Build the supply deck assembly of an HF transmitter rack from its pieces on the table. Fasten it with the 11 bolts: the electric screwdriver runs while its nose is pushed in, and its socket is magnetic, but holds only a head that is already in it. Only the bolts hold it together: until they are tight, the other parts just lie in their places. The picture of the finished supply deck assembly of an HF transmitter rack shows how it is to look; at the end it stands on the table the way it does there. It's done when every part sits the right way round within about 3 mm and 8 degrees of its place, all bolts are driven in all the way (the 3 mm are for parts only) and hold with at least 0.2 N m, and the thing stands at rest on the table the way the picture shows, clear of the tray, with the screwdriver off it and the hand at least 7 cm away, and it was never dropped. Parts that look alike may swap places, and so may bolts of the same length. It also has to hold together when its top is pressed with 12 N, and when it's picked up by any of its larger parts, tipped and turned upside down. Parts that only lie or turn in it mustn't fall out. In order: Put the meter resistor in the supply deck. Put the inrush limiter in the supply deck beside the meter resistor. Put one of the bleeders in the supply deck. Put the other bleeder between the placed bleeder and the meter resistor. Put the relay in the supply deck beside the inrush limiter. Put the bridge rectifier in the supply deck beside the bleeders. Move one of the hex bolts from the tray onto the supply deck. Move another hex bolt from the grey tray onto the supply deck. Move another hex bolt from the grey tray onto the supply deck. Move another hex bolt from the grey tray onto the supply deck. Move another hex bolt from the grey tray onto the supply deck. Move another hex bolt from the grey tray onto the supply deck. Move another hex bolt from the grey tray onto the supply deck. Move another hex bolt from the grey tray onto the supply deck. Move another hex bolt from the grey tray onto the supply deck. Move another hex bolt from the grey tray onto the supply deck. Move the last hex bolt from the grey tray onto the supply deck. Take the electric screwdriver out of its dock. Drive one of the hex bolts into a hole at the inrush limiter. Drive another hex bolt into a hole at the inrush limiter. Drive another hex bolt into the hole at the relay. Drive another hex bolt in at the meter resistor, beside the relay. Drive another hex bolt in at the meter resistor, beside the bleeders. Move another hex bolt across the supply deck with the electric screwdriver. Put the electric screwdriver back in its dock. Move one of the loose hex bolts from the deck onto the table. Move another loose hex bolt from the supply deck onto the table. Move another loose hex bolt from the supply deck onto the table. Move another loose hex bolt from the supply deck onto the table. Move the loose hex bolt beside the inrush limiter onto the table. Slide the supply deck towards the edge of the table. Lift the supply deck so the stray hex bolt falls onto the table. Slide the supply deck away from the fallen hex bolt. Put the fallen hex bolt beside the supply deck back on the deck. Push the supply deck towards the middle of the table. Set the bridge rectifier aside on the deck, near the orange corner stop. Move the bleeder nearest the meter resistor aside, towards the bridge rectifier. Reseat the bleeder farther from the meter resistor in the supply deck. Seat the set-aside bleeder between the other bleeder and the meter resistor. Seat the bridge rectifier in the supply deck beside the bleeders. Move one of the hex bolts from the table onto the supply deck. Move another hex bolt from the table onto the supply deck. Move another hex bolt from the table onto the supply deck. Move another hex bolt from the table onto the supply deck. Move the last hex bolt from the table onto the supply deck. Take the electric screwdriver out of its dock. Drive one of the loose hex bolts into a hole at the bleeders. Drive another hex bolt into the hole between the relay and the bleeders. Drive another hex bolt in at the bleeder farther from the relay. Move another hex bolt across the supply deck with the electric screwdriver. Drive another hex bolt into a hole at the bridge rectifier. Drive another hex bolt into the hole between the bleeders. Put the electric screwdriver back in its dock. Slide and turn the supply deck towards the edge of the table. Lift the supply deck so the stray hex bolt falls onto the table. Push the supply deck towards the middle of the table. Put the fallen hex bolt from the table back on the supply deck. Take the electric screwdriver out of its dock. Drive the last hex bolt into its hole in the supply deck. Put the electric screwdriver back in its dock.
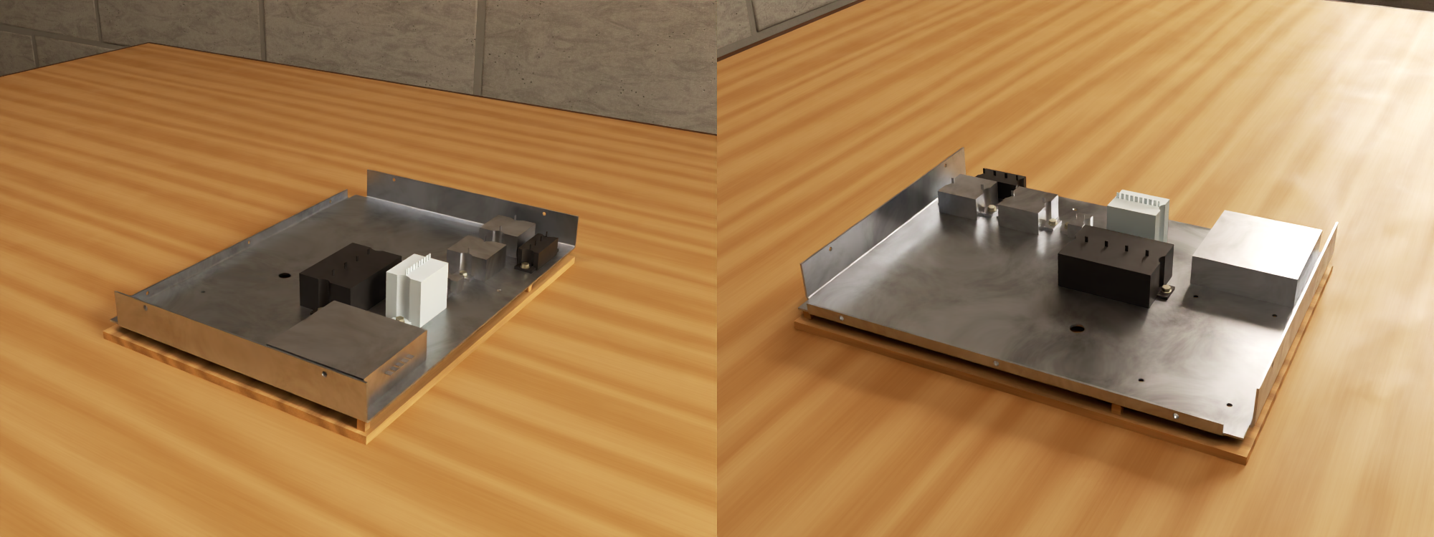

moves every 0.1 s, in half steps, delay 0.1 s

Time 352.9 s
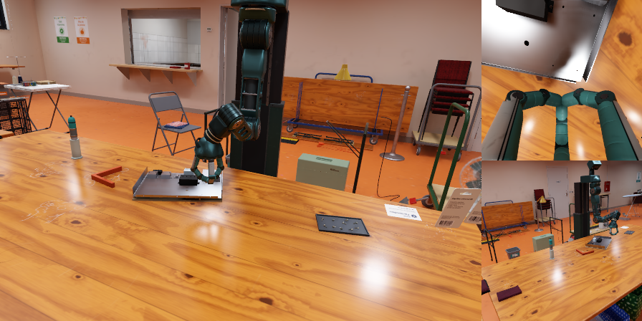C520 R477606483500600499596499471000t500492637i507504637m494504636e512571538

R395500524503540500500
R397504526501540502500
R398508525501540502500
R400512523501540502500
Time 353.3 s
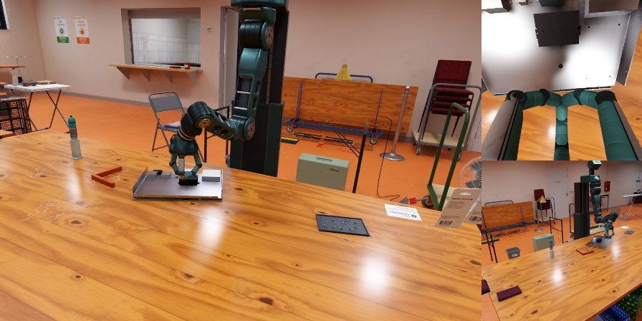C520 R455607489501600500584499445000t500492637i507504637m494504636e504570532

R404514522500540503500
R414520522500538503500
R427524519500532503500
R446524516501524502500
